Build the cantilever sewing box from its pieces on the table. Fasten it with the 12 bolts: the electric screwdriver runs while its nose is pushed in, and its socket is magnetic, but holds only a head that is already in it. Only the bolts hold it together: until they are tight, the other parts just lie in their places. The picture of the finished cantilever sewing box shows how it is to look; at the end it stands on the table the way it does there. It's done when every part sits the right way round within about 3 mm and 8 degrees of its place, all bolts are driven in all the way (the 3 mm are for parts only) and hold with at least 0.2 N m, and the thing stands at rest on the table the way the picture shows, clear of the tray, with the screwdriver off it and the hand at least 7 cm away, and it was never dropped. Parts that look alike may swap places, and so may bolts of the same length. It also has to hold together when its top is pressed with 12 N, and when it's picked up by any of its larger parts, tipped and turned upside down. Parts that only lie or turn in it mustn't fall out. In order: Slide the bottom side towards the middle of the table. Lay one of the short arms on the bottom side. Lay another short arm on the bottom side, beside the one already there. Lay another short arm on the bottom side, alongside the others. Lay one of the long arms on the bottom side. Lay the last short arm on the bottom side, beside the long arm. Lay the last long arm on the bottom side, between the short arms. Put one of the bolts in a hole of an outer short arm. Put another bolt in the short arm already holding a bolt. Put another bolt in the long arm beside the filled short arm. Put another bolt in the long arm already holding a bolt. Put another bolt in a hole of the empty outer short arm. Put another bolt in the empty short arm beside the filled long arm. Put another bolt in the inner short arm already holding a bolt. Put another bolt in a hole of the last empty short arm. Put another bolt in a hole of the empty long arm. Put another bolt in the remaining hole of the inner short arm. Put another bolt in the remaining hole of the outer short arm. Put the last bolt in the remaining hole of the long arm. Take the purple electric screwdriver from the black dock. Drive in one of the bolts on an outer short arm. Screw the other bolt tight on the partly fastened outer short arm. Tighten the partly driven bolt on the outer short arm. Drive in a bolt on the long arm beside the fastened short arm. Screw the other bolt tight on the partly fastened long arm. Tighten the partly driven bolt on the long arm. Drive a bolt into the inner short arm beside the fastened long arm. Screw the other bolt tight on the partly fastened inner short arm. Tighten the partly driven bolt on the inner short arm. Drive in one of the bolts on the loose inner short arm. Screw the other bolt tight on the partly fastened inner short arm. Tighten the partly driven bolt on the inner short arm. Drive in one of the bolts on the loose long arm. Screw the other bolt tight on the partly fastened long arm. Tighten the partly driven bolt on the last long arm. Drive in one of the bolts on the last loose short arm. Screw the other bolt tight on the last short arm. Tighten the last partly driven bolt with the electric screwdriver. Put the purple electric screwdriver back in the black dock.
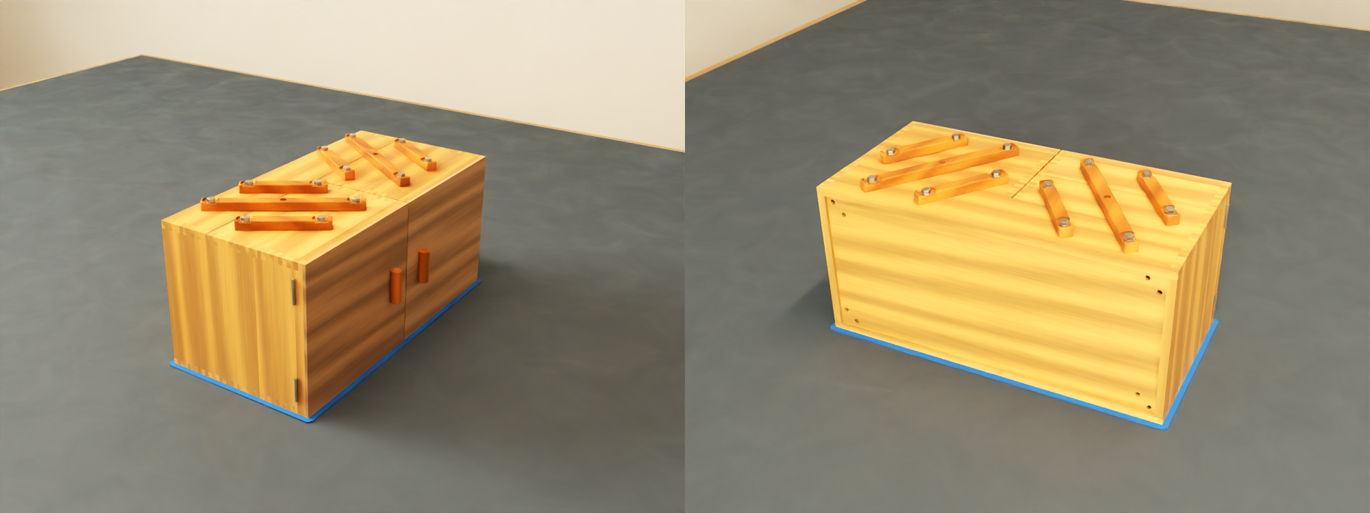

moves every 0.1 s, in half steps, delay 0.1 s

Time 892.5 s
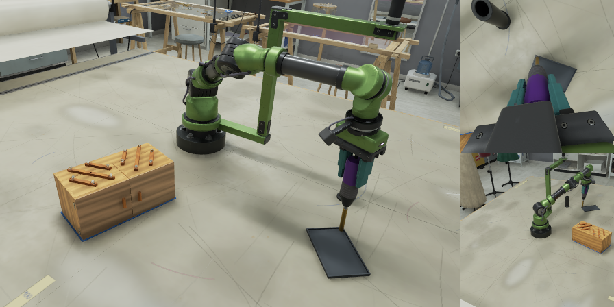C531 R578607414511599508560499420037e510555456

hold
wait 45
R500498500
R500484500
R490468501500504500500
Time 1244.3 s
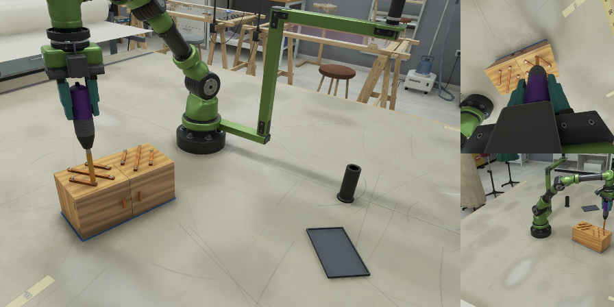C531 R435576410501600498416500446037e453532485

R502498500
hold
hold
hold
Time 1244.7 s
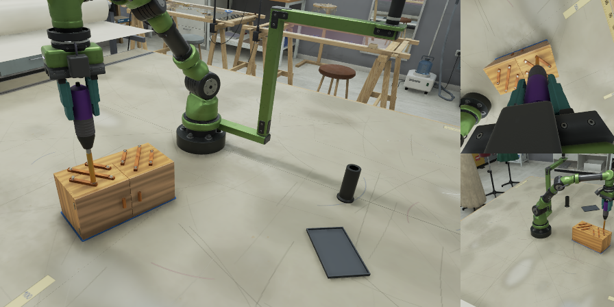C531 R435576410501600498417500444037e453532485

R500500500
hold
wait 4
R500502500
R500506500e490504503
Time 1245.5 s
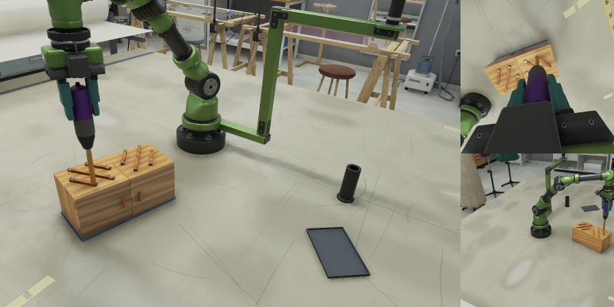C531 R435576410501600498417500444037e453532485

R500508500
hold
R500508500
hold
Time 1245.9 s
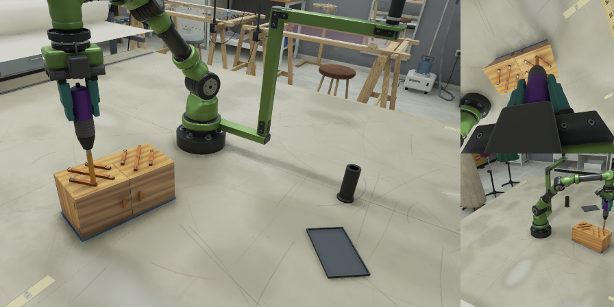C531 R435576410501600498417500444037e452532486

R498508500
hold
hold
hold
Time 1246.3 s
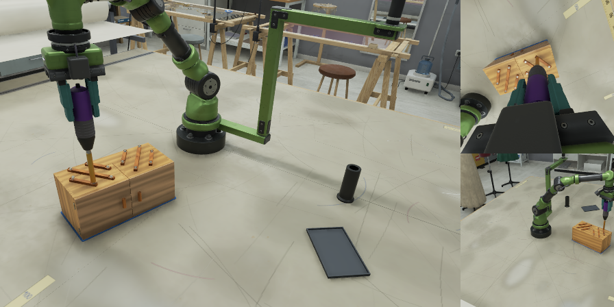C531 R435577410501600498417500444037e452532486

hold
hold
R498502502
R500498500
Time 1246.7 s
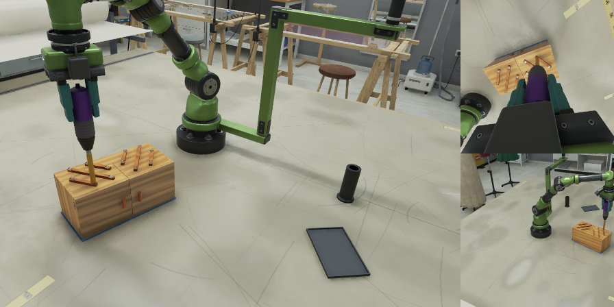C531 R435577410501600498417500444037e452532486

R500496500
R502496500
hold
hold
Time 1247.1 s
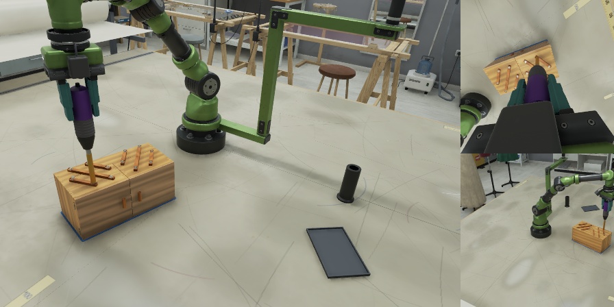C531 R435576410501600498417500444037e452532486

hold
hold
hold
hold
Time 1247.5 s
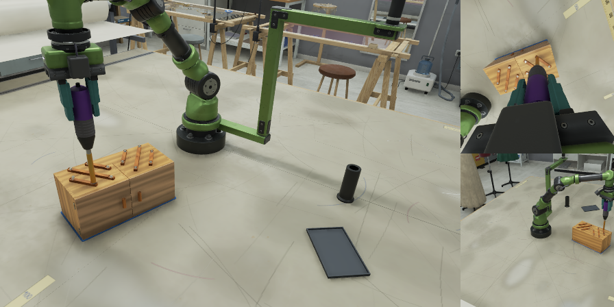C531 R435576410501600498417500444037e452532486

hold
hold
hold
hold
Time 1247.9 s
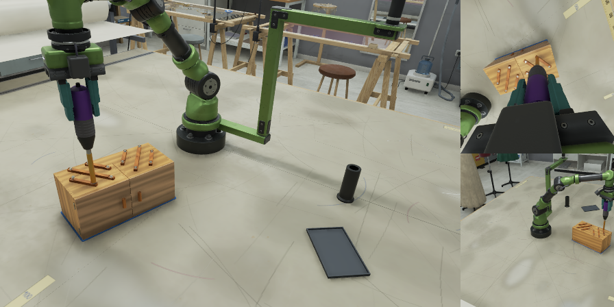C531 R435576410501600498417500444037e452532486

hold
hold
R500496500
R500488500
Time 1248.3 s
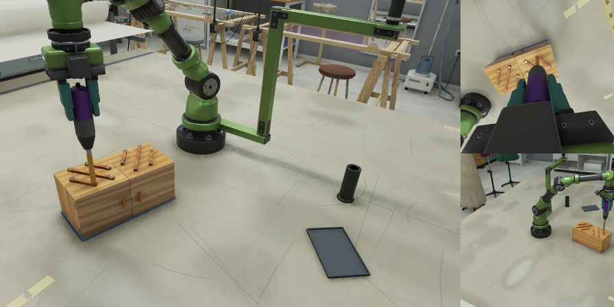C531 R435576410501600498417500444037e452532486

R496478502
R474478503
R452488502
R448496503
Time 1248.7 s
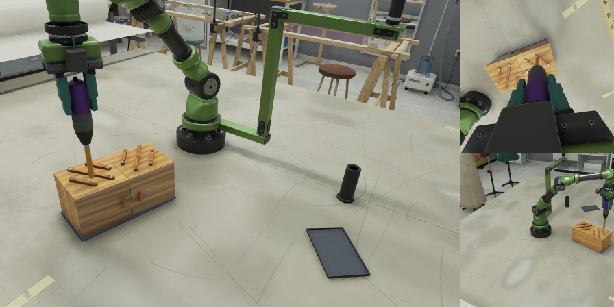C531 R433573411501600498417500444037e452533485

R458498500
R474498499
hold
hold
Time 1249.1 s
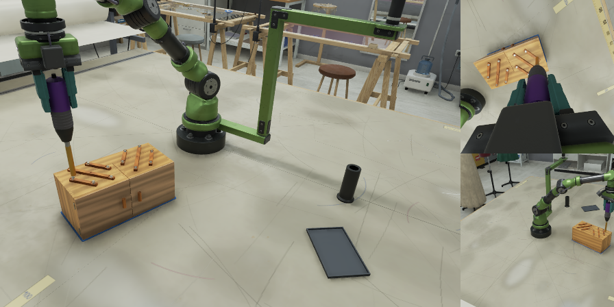C531 R424573411501600498417500444037e450536481

hold
hold
hold
hold
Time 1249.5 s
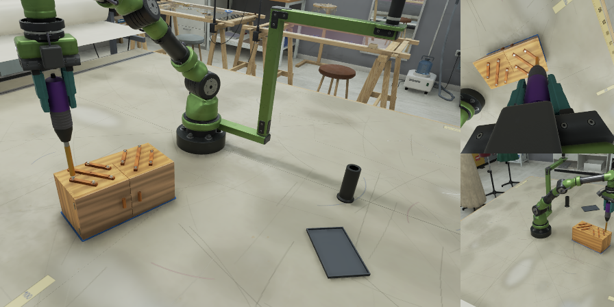C531 R424573411501600498417500444037e450536481

hold
hold
hold
hold
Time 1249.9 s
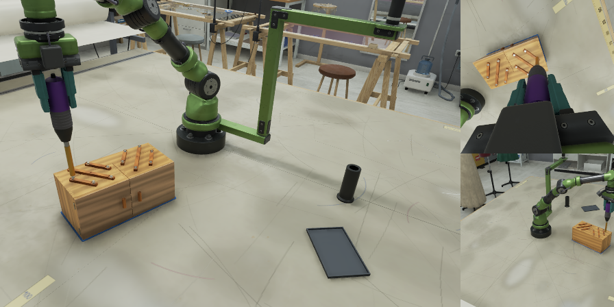C531 R424573411501600498417500444037e450536481

hold
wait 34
R498500504
R495502512
R493504514
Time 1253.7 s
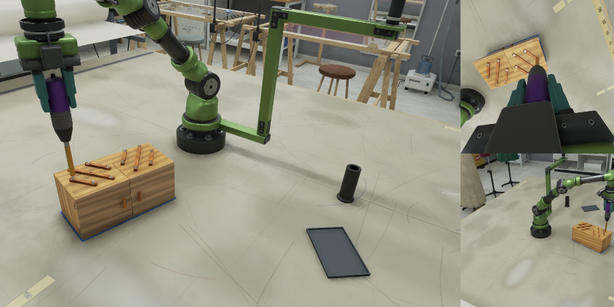C531 R424573411501600498417500444037e450536482

R496504508
R500504502
R502504500
R500502500
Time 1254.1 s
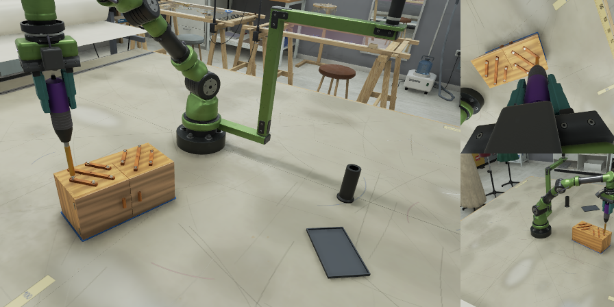C531 R423574413501600498417500444037e449535484

hold
R498500502
hold
R500500500
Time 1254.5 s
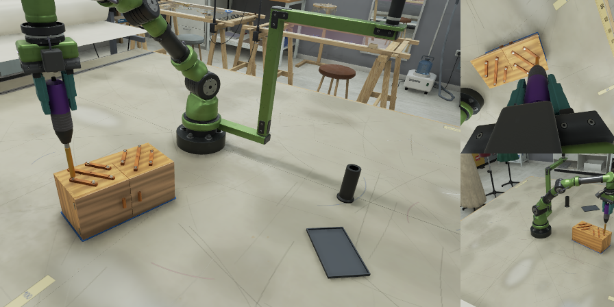C531 R423575413501600498417500444037e449535485

hold
R502502500500494500500
R500500500500478500500
R500498502500466500500
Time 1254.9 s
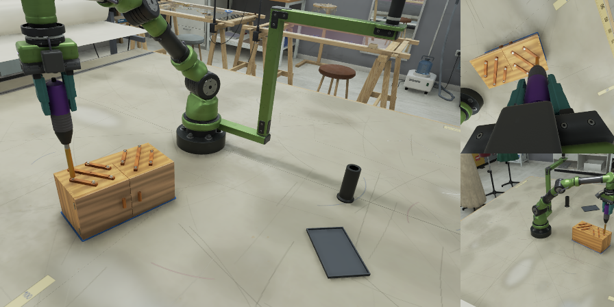C531 R423576413501600498418500443037e449535485

R500498500500462500500
R502498502500462500500
R502496502500462500500
R502496502500462500500
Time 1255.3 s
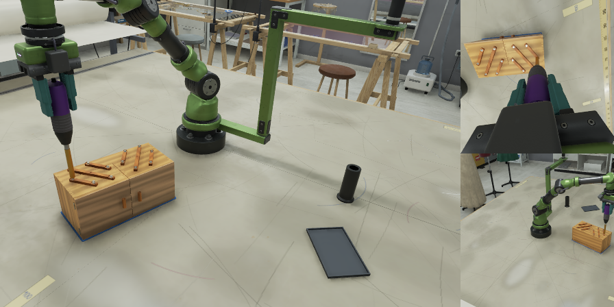C531 R423576413501600498436500423037e449535485

R500496500500462498500
R500498500500464498500
R502498500500472500500
R502498500500490500500
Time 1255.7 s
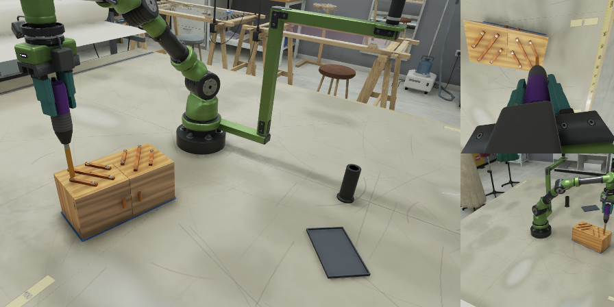C531 R423575413502600499460500408037e448535485

R500498500500514498500
R500498500500532498500
R500500500500538500500e496500504
R500500500498540500500
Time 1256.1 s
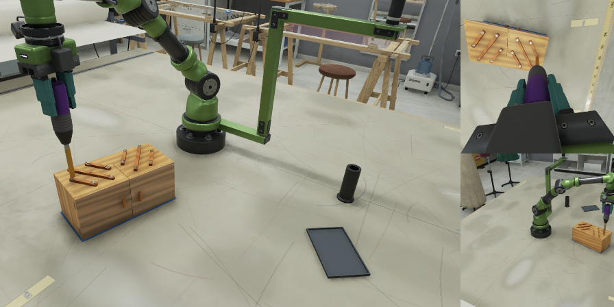C531 R423576413502600499454500411037e449535484

R500500500498540498500
R500496500500540498500
R500496500500538498500
R500496500500536500500
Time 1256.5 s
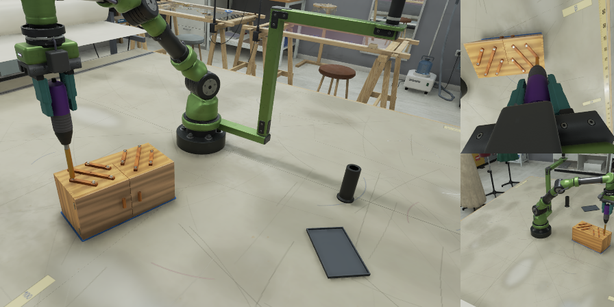C531 R423576413501600498430500428037e448535485

R500498500500534500500
R498500500500524498500
R496500500500506498500
R498500500500494500500
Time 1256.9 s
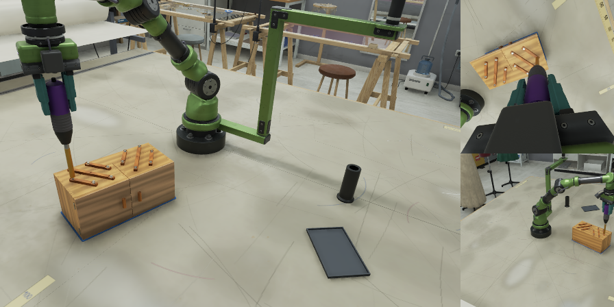C531 R423576413501600498416500446037e449535485

hold
hold
hold
hold
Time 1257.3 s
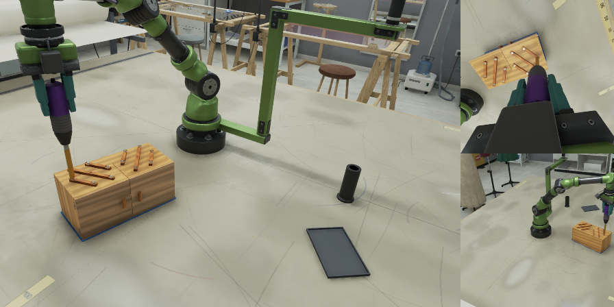C531 R422576413501600498417500444037e449535485

hold
hold
hold
hold
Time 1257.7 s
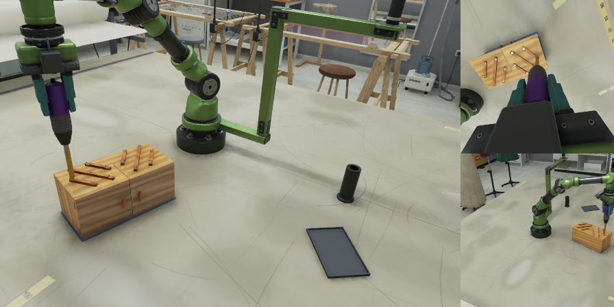C531 R422576413501600498417500444037e449535485

hold
R500500500
hold
hold
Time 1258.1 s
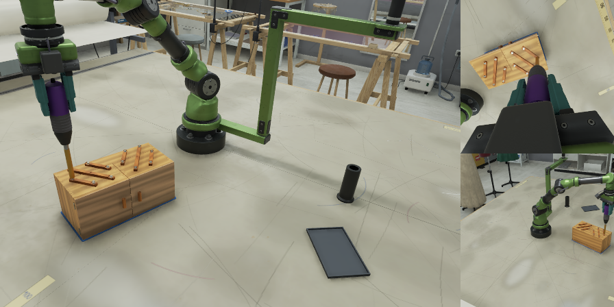C531 R422576413501600498417500444037e449535485

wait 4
R500502502
R498504502
R498506500
hold
